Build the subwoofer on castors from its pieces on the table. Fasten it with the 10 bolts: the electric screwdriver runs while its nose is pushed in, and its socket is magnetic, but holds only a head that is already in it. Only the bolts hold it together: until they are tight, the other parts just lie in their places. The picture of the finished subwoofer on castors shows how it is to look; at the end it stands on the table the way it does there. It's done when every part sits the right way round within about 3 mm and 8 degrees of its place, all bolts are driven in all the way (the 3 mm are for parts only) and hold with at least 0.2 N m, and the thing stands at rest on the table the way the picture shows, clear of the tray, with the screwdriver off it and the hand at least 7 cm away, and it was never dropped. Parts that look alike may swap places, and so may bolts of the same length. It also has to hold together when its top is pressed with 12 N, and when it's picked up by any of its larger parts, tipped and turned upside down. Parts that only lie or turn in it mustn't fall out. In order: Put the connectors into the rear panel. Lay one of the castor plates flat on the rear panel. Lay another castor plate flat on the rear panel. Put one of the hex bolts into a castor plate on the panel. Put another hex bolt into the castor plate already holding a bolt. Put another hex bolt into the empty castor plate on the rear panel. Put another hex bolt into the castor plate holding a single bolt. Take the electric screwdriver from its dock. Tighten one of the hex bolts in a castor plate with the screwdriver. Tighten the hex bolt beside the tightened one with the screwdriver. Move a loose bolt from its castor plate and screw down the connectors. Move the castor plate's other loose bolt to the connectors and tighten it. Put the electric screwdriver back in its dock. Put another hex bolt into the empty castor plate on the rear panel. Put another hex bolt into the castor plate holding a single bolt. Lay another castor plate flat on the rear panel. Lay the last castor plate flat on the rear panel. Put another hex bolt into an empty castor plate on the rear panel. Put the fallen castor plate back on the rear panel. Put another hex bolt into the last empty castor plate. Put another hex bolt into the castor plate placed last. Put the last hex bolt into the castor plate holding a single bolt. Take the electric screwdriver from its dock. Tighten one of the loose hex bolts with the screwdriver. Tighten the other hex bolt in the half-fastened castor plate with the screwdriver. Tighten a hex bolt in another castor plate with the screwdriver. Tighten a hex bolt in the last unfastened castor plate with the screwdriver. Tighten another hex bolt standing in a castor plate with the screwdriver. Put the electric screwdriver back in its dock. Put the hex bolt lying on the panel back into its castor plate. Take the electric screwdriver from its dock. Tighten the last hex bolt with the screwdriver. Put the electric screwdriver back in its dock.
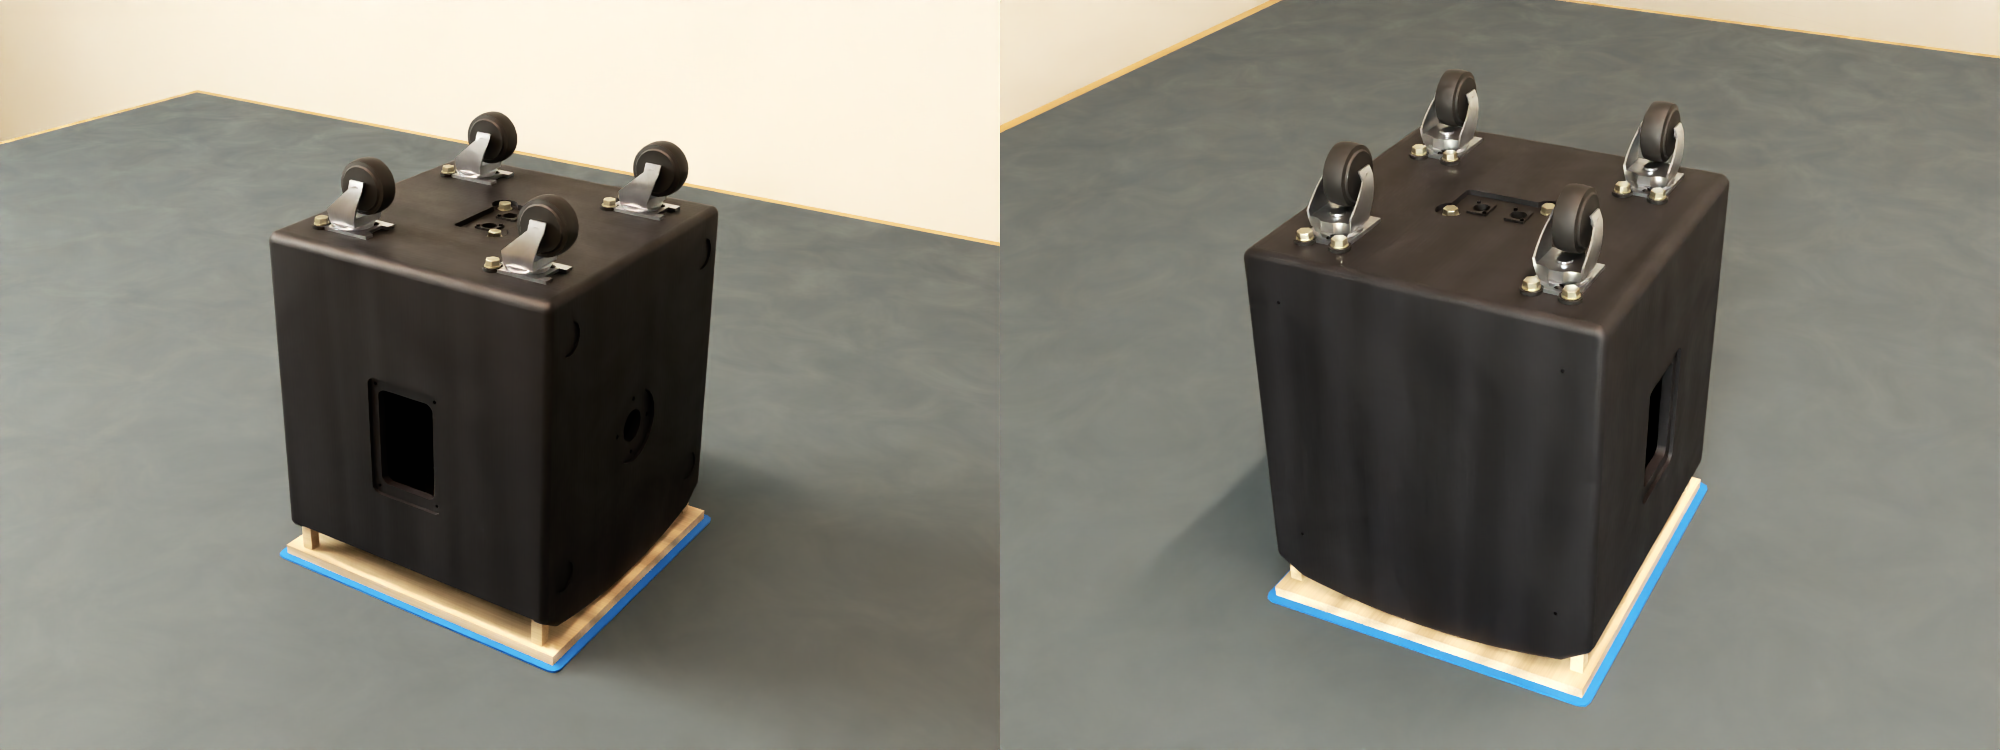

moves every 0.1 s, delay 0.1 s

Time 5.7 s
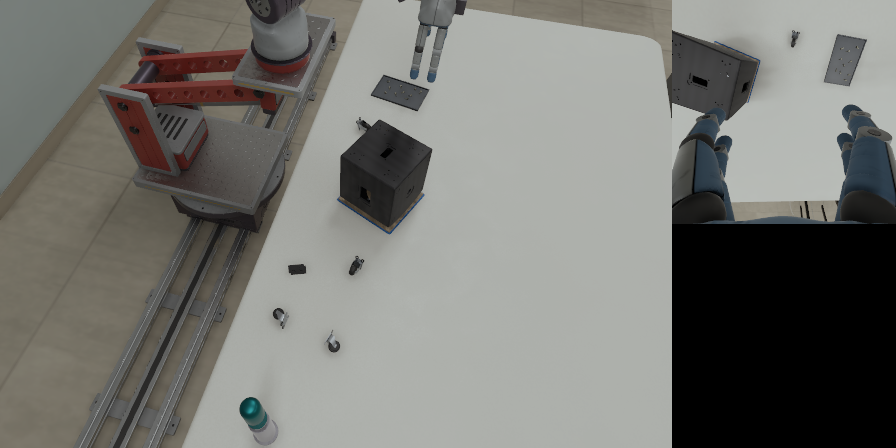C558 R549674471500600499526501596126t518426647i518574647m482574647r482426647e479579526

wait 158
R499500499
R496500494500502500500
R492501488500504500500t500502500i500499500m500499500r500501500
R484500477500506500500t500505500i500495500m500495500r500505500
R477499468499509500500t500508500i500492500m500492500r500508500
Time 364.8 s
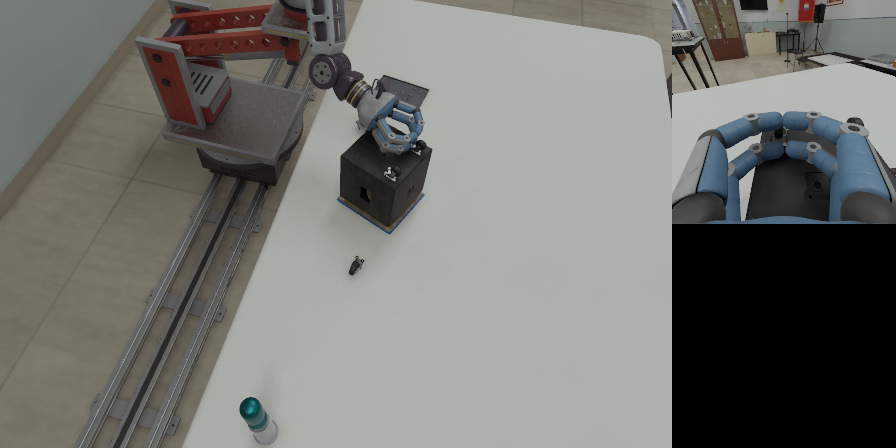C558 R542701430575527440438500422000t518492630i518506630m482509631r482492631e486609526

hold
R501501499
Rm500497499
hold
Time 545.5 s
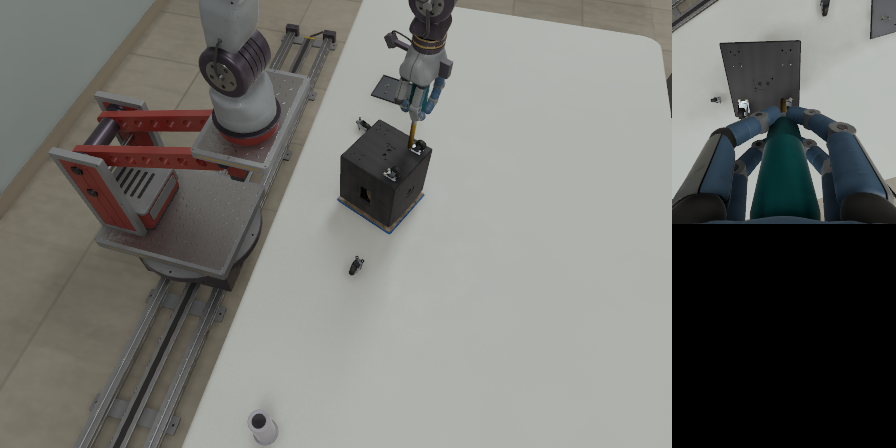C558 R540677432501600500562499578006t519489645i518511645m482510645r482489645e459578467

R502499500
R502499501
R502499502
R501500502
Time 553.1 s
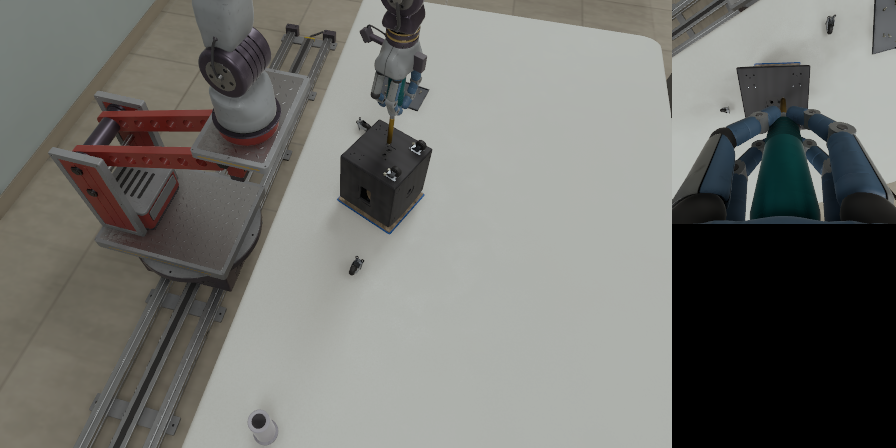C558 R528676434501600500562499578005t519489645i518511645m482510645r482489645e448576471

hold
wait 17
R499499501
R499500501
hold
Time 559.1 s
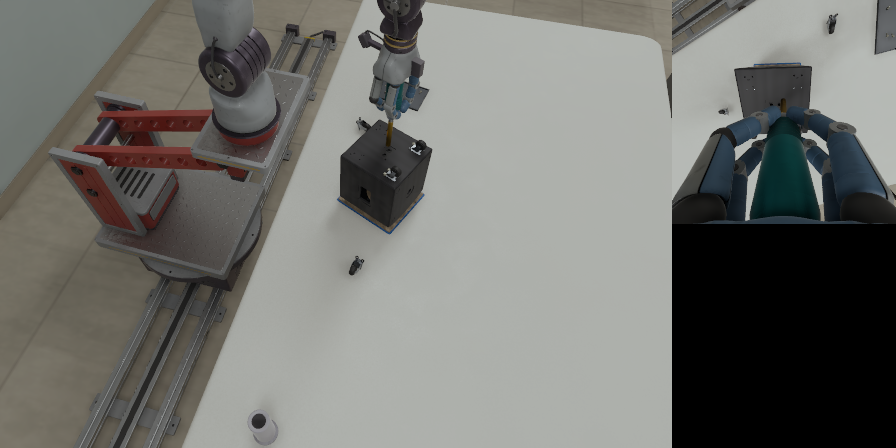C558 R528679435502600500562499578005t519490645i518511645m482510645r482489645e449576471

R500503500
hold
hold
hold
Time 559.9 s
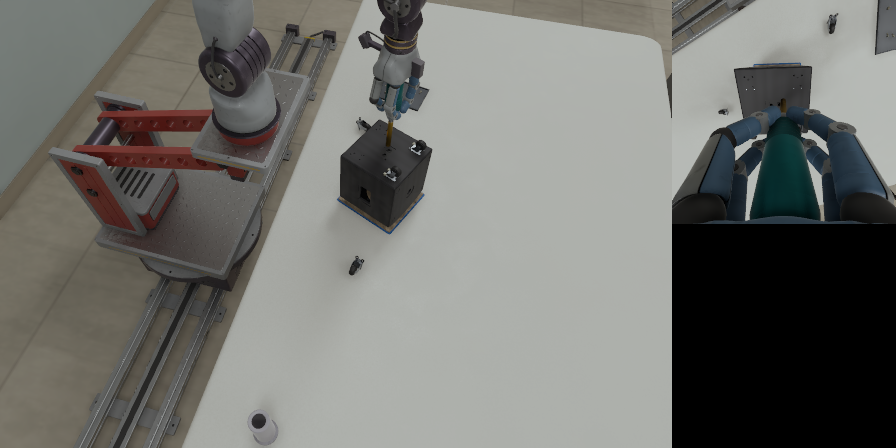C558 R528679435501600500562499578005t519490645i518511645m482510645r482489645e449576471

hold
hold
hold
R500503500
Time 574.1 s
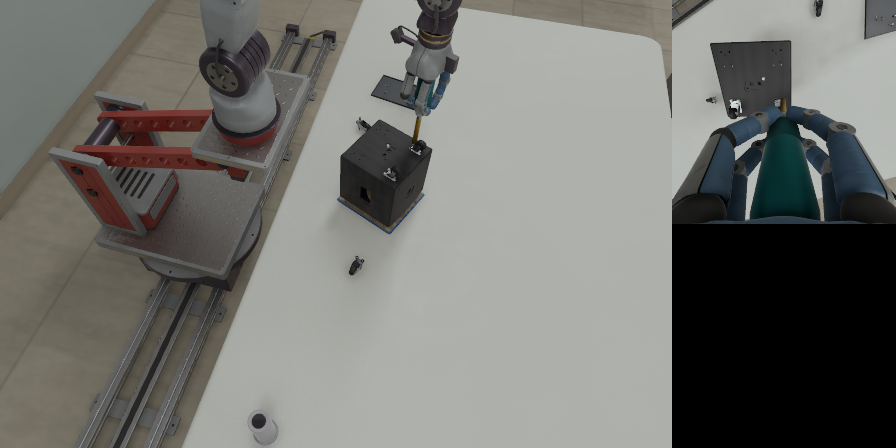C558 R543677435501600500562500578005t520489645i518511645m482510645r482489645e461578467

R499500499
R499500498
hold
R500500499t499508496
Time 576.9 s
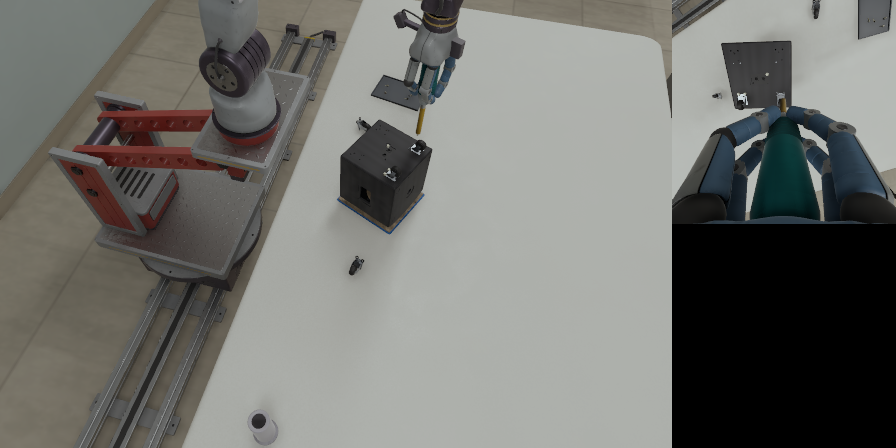C558 R543667434501600500562499578005t520489645i518511645m482510645r482489645e458578468

hold
hold
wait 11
R499496499
R496491498
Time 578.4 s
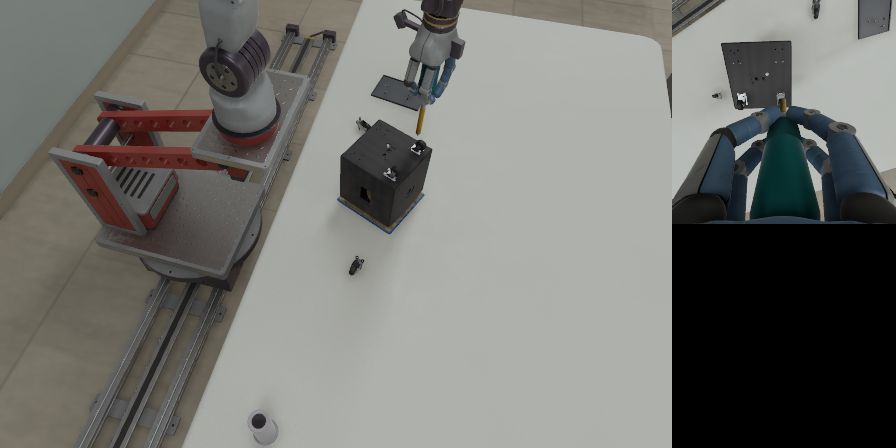C558 R543667434501600500562499578005t520489645i518511645m482510645r482489645e458578468

R491488494
R485489490
R479495486
R475503483
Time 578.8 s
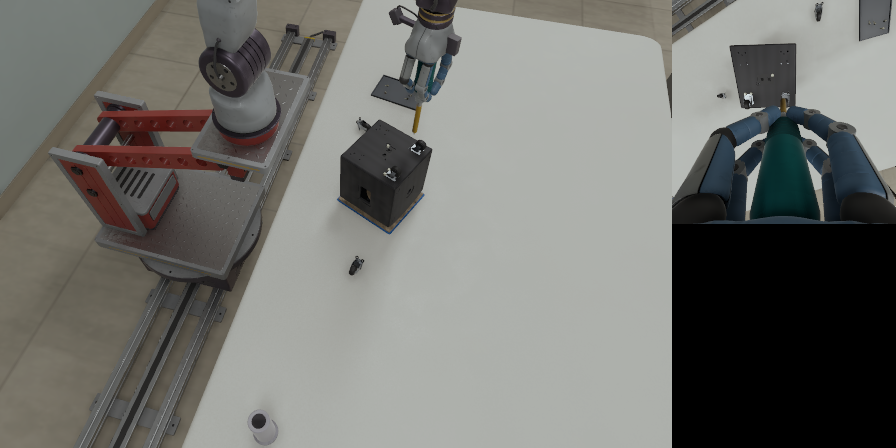C558 R540664431501600500562499578005t520489645i518511645m482510645r482489645e455577468

R476512483
R480516486
R487516491
R492513495
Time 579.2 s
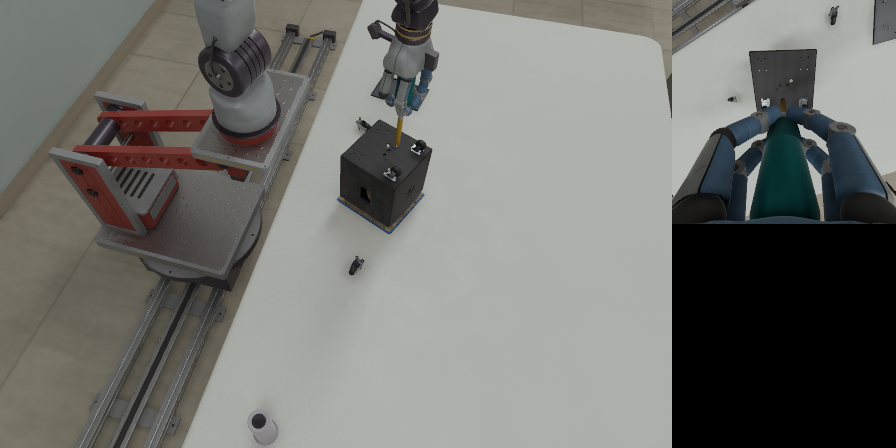C558 R530668425501600500562499578005t520489645i518511645m482510645r482489645e451577469

R496507498
hold
R500499500
hold
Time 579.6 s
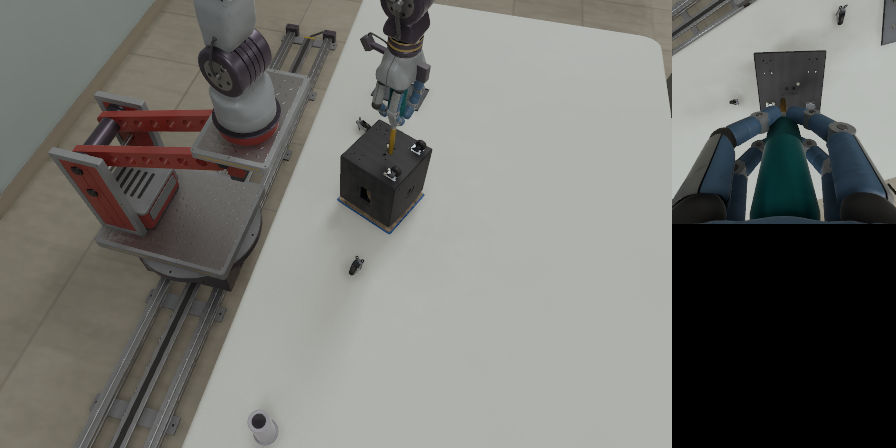C558 R528672423501600500562499578005t520489645i518511645m482510645r482489645e451577469

hold
hold
hold
hold
hold
Rr500513494
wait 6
R499501501i500486493
R497503502
R495505502
R495505502
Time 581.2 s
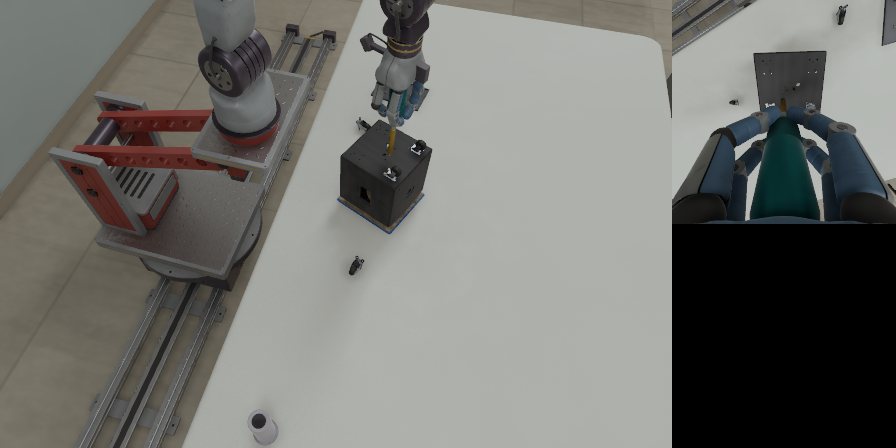C558 R528673424501600500562499578005t520489645i518511645m482510645r482489645e451577469

R496504502501500500500
R498504501
R499504500
R500503500
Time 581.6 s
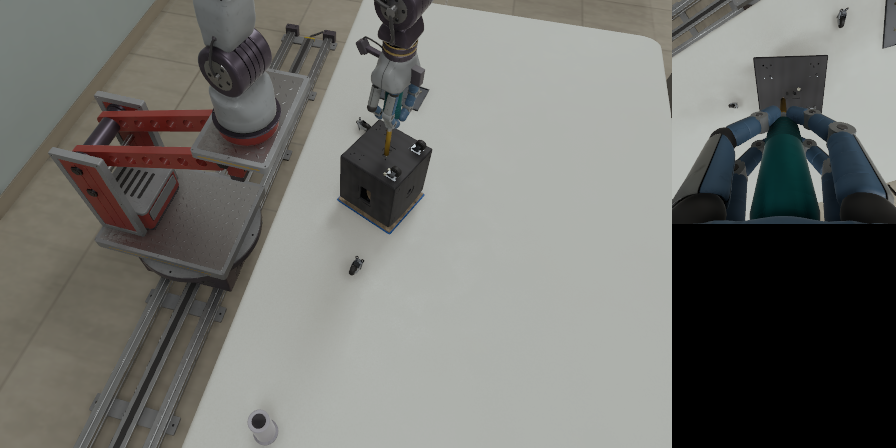C558 R526675424501600501562499578005t520489645i518511645m482510645r482489645e450577469

hold
hold
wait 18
R500500500
R500501500
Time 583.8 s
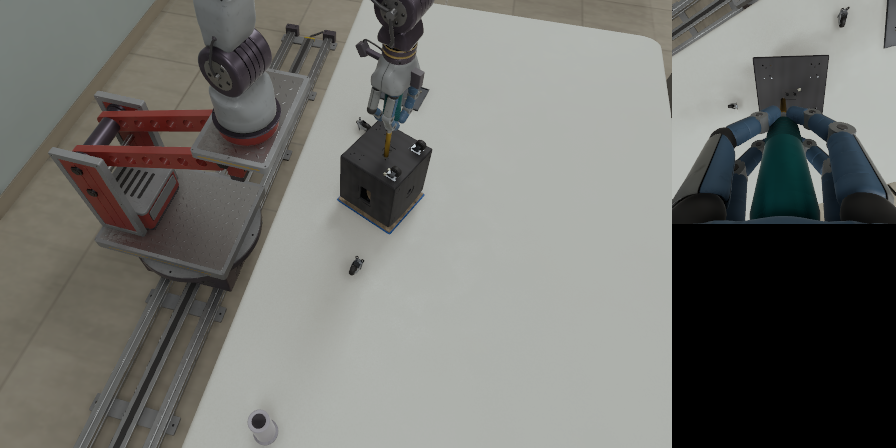C558 R526676424501600501562499578005t520489645i518511645m482510645r482489645e451577469

R500501500
hold
R500500500
R500501500
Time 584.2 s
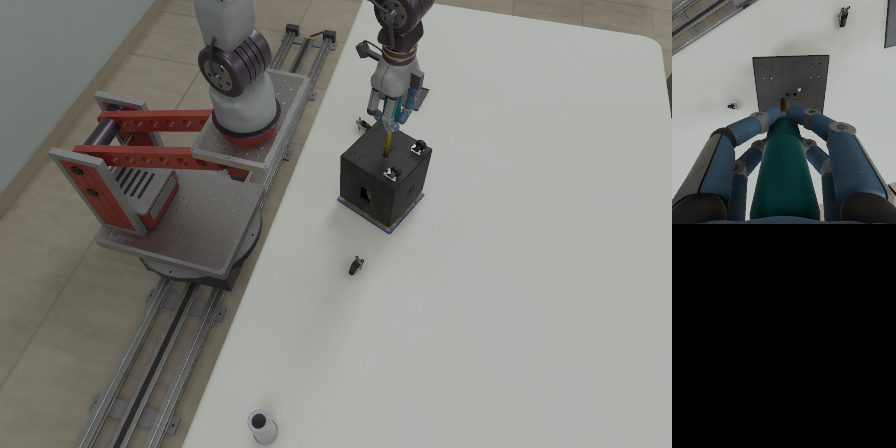C558 R526676424501600501562499578005t520489645i518511645m482510645r482489645e451577469

hold
R500500500
R500500500
hold
R500500500
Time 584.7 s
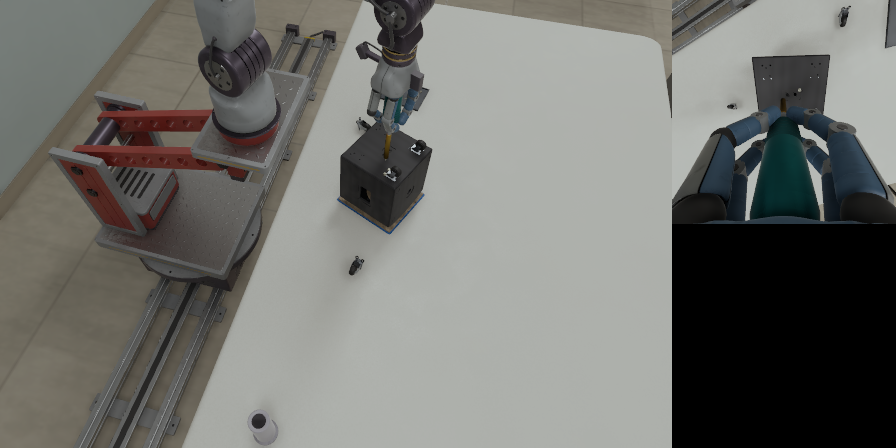C558 R526677424501600501562499578005t520489645i518511645m482510645r482489645e451577468

R500500500
R500500500
R500500500
R500500500
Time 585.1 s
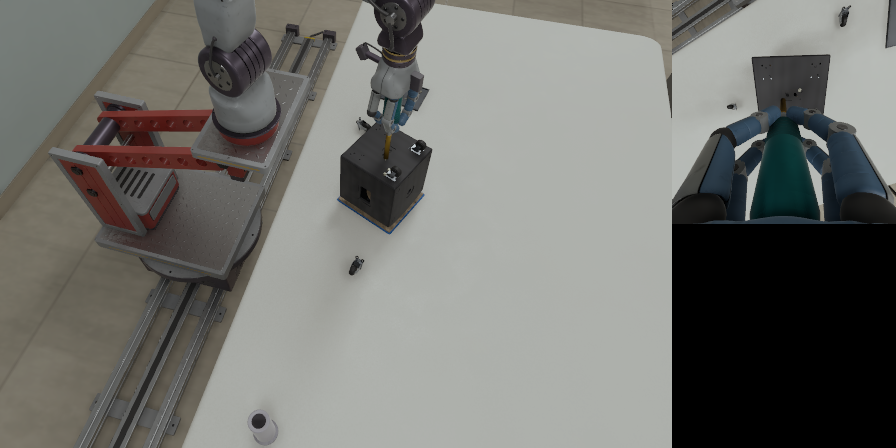C558 R526678424501600501562499578005t520489645i518511645m482510645r482489645e451577468

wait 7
R500500500
hold
R500500501
R500501501
R500501500
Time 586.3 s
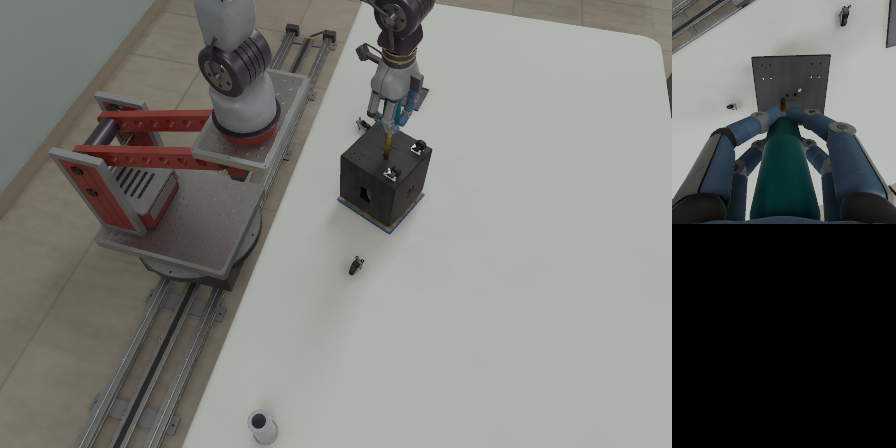C558 R526678425501600501562499578005t520489645i518511645m482510645r482489645e451577468

R500502499
R499503500r500514493
R499503500
hold
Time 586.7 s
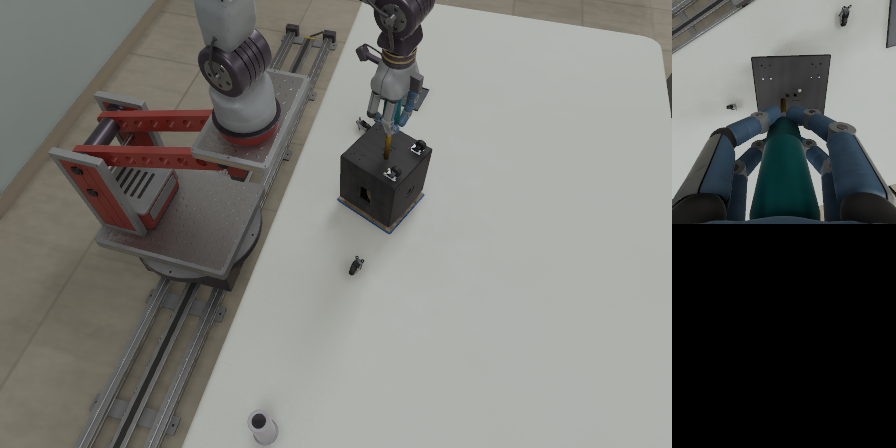C558 R526678425501600501562499578005t520490645i518511645m482510645r482489645e452577468

Ri500485493
Rm500487493
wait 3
Rt499509496m500486493
R500503500
hold
hold
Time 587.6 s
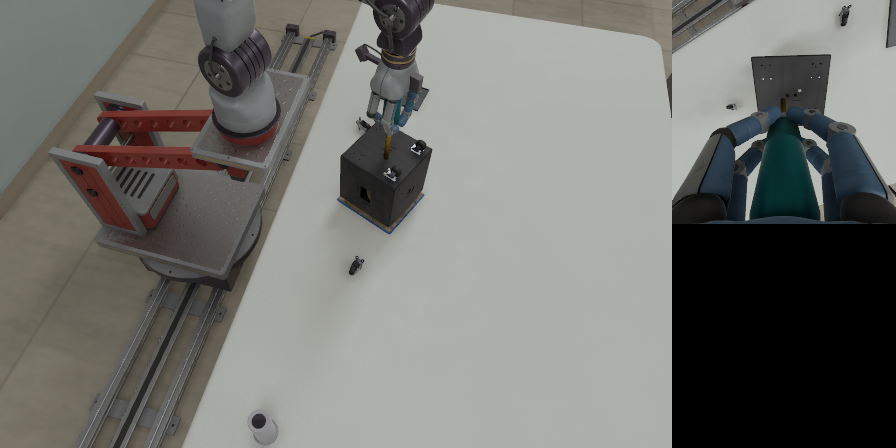C558 R526678424501600501562498578005t520490645i518511645m482510645r482489645e452577468

R499503500
Rt499508496m500487493
hold
hold
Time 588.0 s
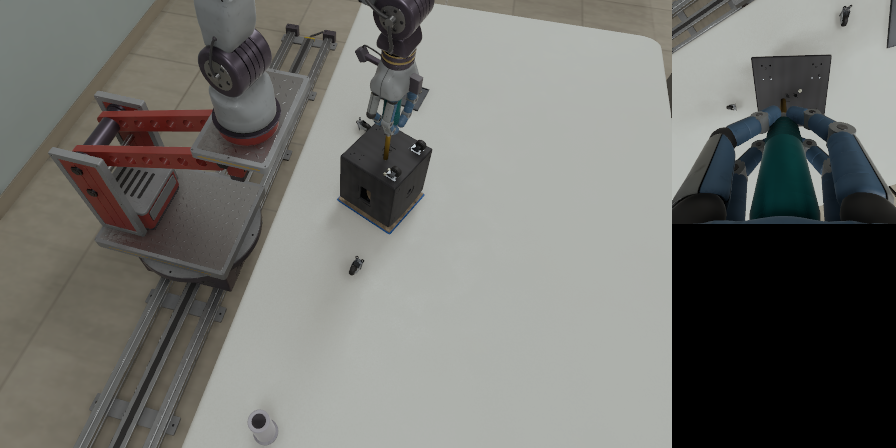C558 R526679424501600501562499578005t520490645i518511645m482510645r482489645e452577468

R500503500
hold
Rt499509496m500486493
Rr500515493
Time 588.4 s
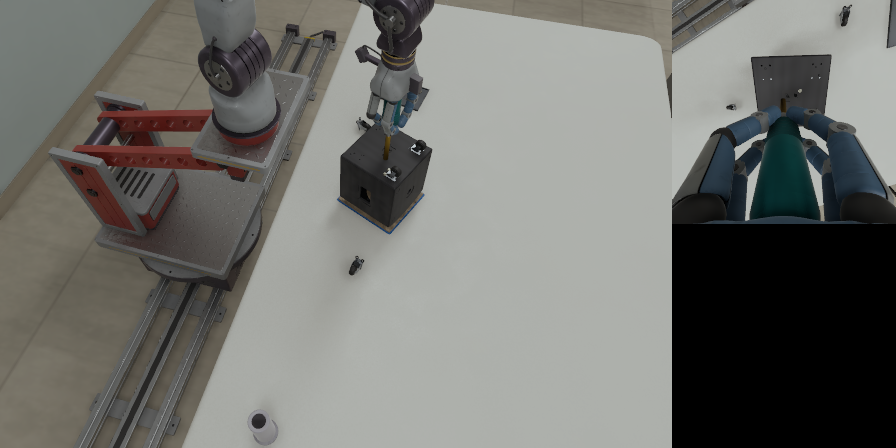C558 R526679424501600501562499578005t520490645i518511645m482510645r482489645e452577468

R500503500
hold
Rr500514493
R500503500
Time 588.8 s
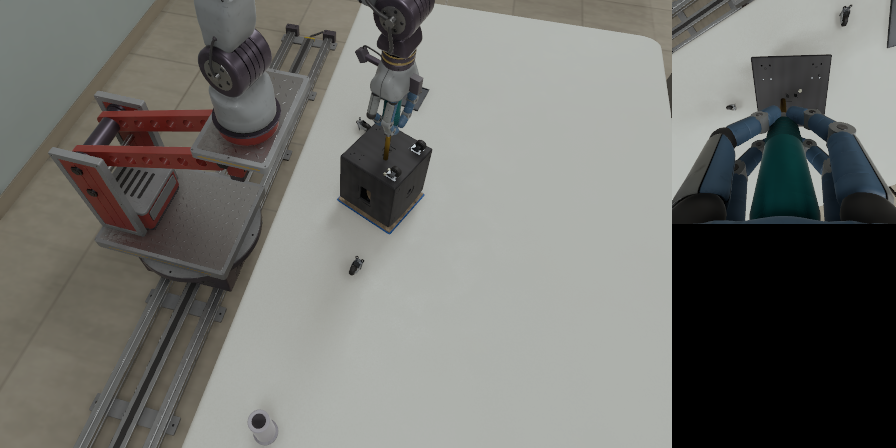C558 R526679424501600501562499578005t520490645i518511645m482510645r482489645e452577468

hold
hold
R499503500
Rt498508496
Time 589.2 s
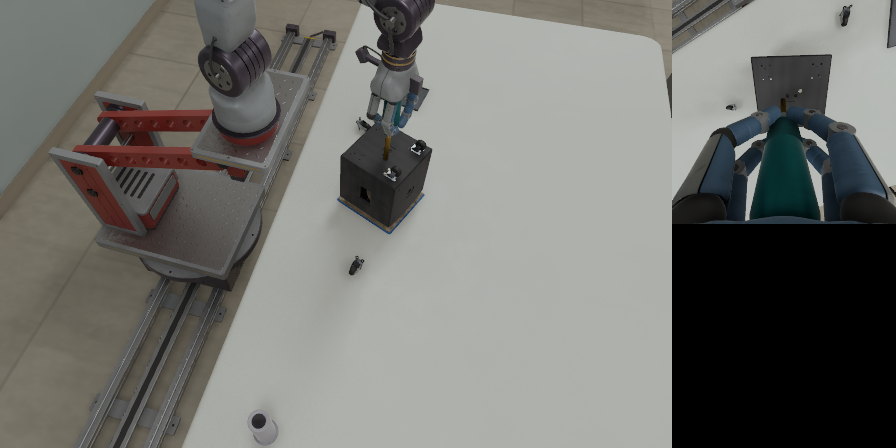C558 R526679424501600501562499578005t520490645i518511645m482510645r482489645e452577468

Rm500487494
R500503500
Rt499509496
Ri500484492m500486493
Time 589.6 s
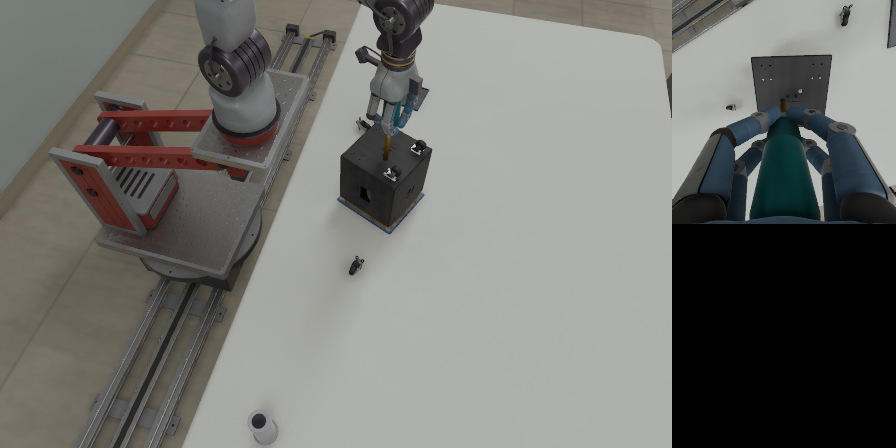C558 R526679424501600501562498578005t519490645i518511645m482510645r482489645e452577468

hold
R500503500
hold
hold
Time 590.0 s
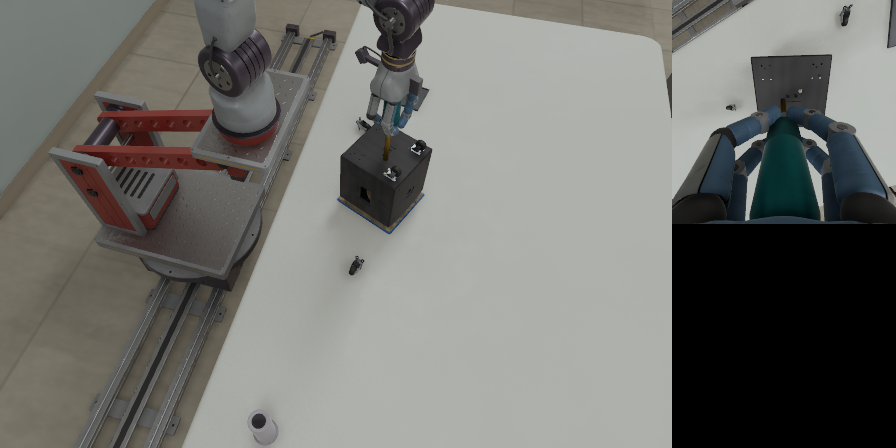C558 R526680424501600501562499578005t520490645i518511645m482510645r482489645e452577468

R500503500
Ri500485493
R500503500i500486493
Ri500485493
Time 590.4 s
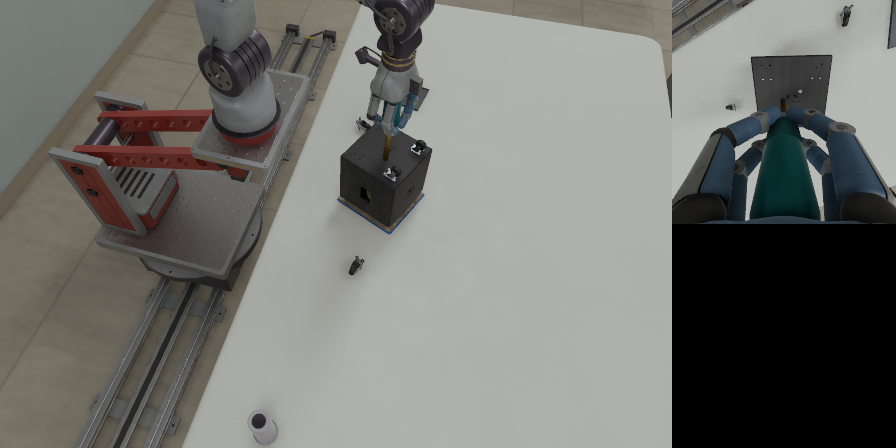C558 R526680424501600501562499578005t520490645i518510645m482510645r482489645e452577468

hold
Rm500487494
hold
Rr500514494
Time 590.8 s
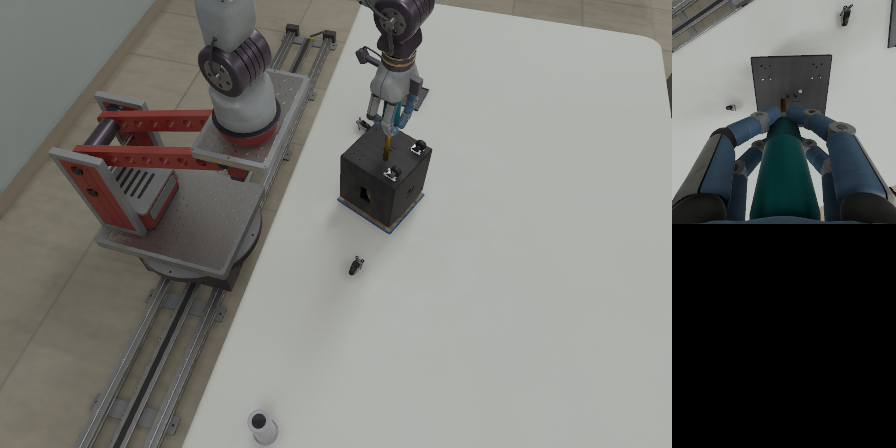C558 R526680424501600501562499578005t520490645i518510645m482510645r482489645e452577468

hold
hold
hold
Ri500486493
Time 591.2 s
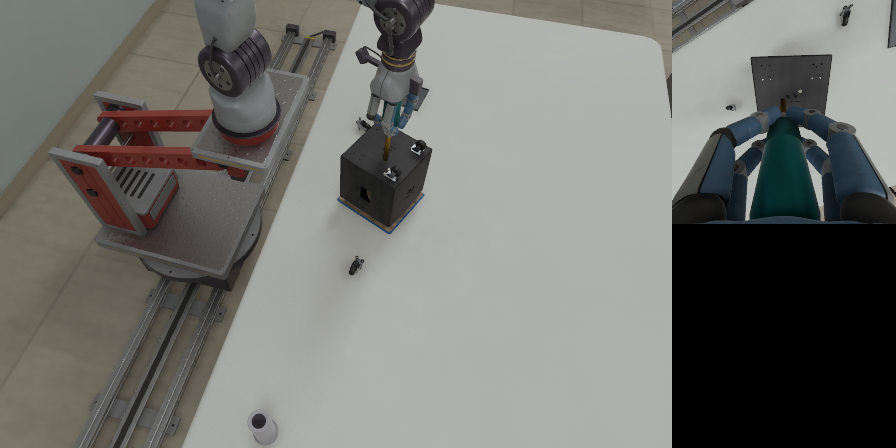C558 R526680424501600501562499578005t520490645i518510645m482510645r482489645e452577468

Rt499508496
Rr500513494
hold
Rt499509496i500485493r500514494
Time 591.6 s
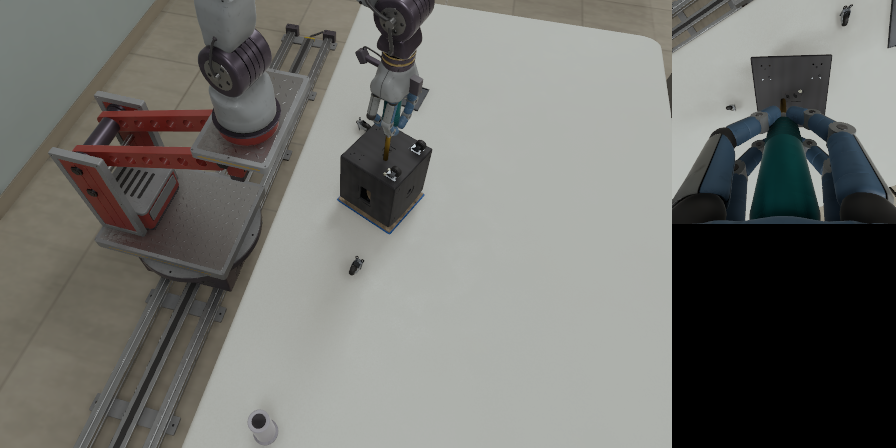C558 R526680424501600501562499578005t520490645i518511645m482510645r482489645e452577468

hold
hold
hold
hold
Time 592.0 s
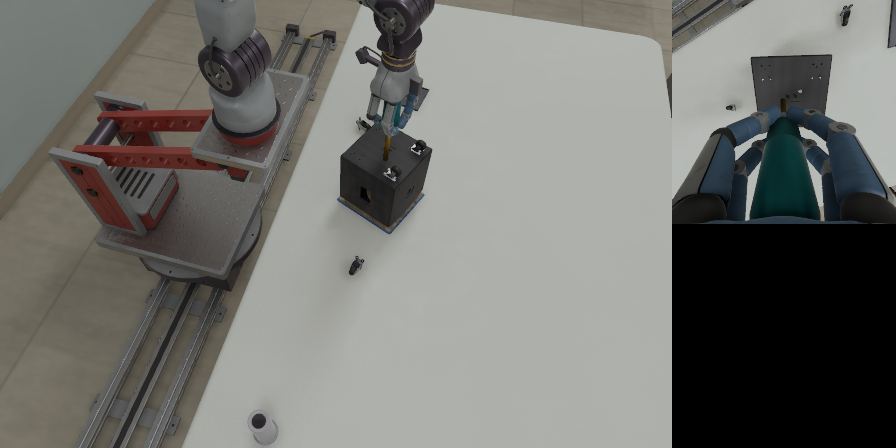C558 R526680424501600501562499578005t520490645i518511645m482510645r482489645e452577468

hold
hold
hold
Rt499508496i500486493
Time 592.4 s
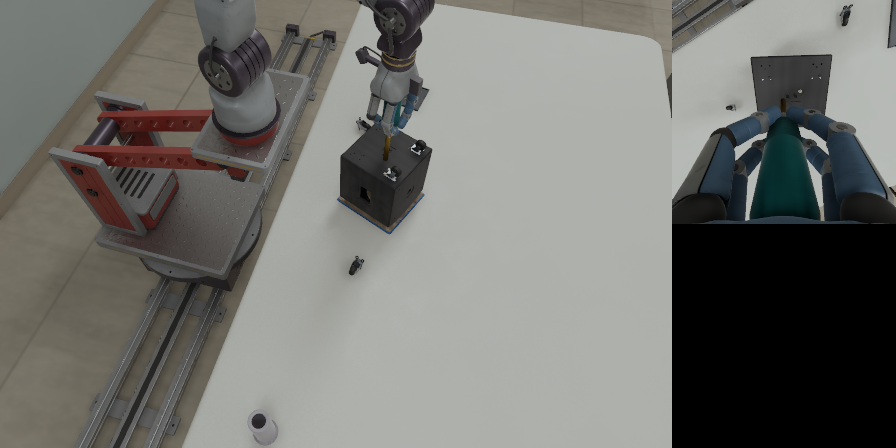C558 R526680424501600501562499578005t520490645i518511645m482510645r482489645e452577468

hold
hold
Rt499509496i500485493
hold
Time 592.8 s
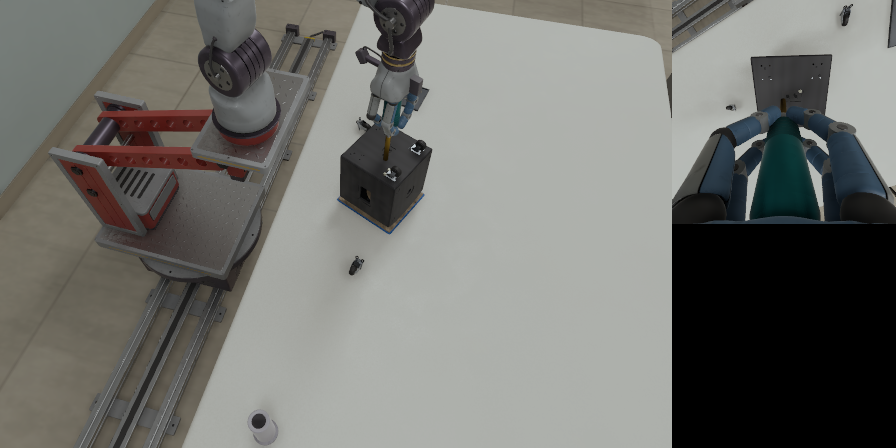C558 R526680424501600501562499578005t520490645i518511645m482510645r482489645e452577468

Rr500514493
hold
hold
hold
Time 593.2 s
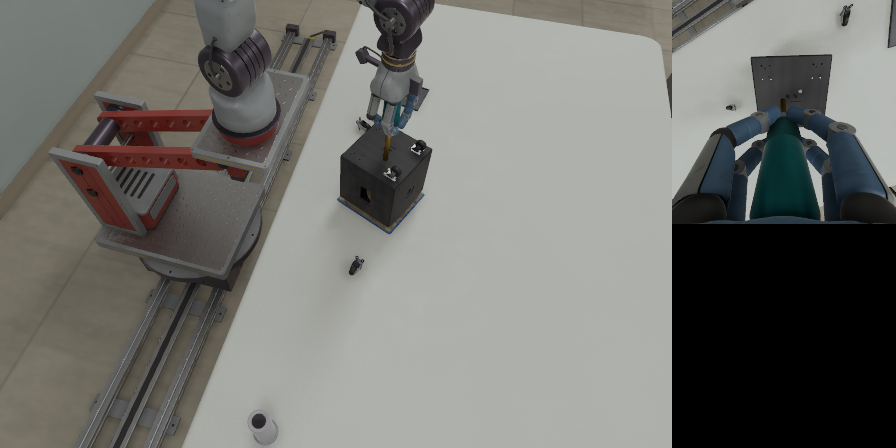C558 R526680424501600501562499578005t520490645i518511645m482510645r482489645e452577468

hold
hold
hold
hold
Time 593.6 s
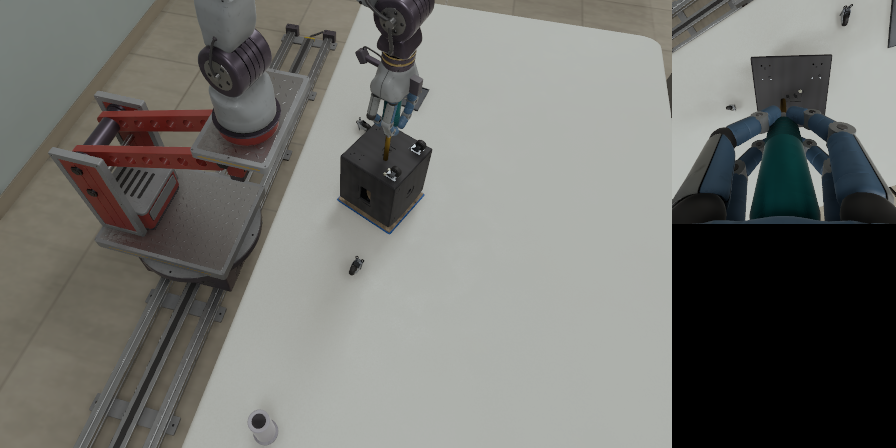C558 R526680424501600501562499578005t520490645i518511645m482510645r482489645e452577468

hold
hold
hold
hold
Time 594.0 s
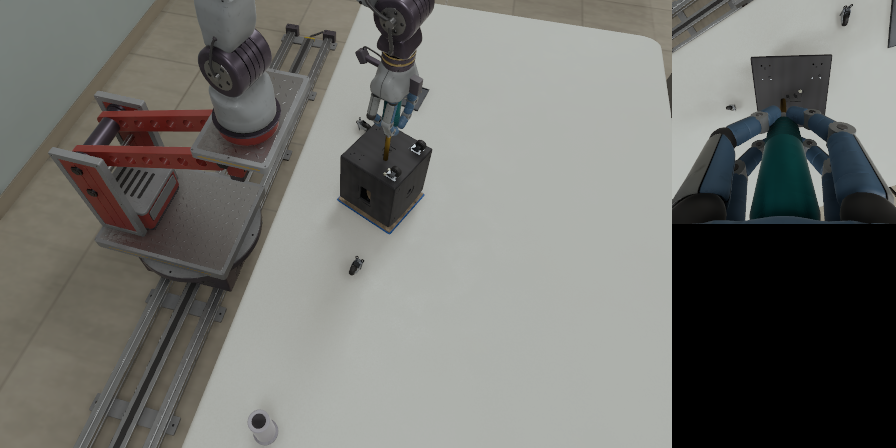C558 R526680424501600501562499578005t520490645i518511645m482510645r482489645e452577468

hold
hold
hold
hold
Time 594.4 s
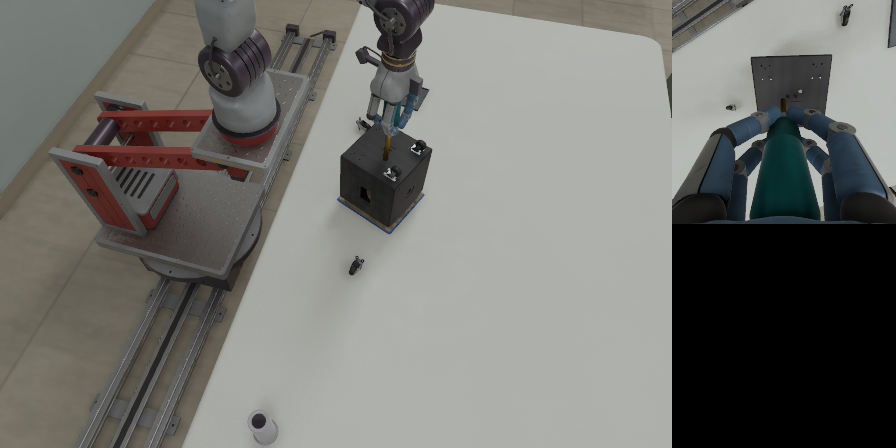C558 R526680424501600501562499578005t520490645i518511645m482510645r482489645e452577468

hold
hold
hold
hold
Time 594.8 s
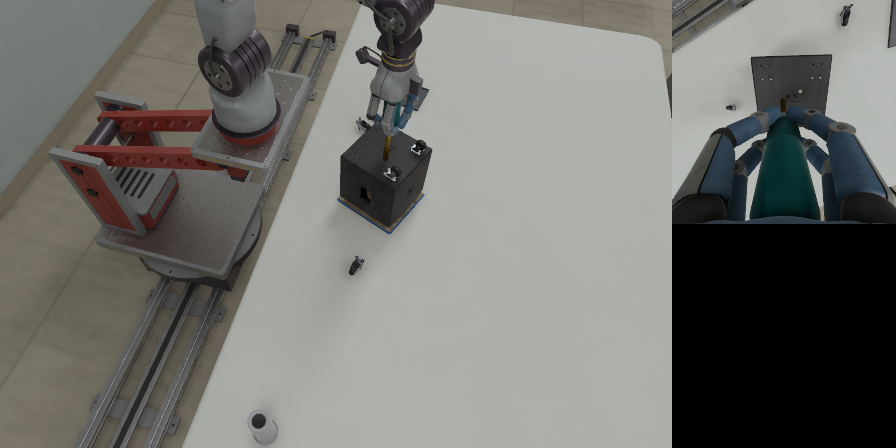C558 R526680424501600501562499578005t520490645i518511645m482510645r482489645e452577468

hold
hold
hold
hold
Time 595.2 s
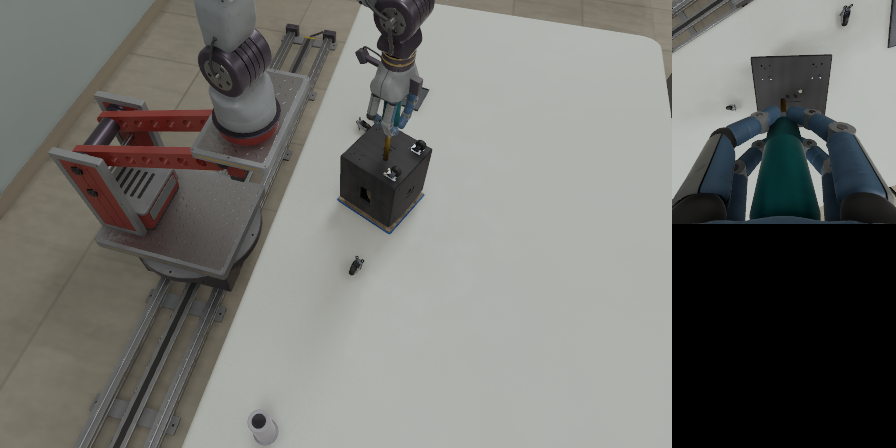C558 R526680424501600501562499578005t520490645i518511645m482510645r482489645e452577468

hold
hold
hold
hold
